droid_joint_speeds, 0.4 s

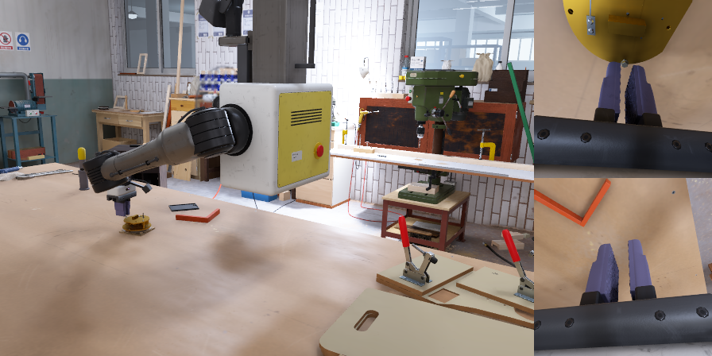R joints 73 58 -64 106 89 -105 66, 489 -331 261, -8 3 -100, -35 -94 0, 14. L joints 68 12 -80 62 69 -85 61, 624 62 67, 1 0 -100, -21 98 0, 10. Torso joints 316. Base. Camera -724 1058 557, 57 -79 -22, -81 -59 1

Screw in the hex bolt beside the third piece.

[0.00, 0.00, 0.00, 0.00, 0.00, 0.00, 0.00, 0.85, -0.11, 0.06, 0.19, 0.13, -0.16, -0.12, 1.96, 0.89, -0.002, 0.000, 0.000, 0.000]
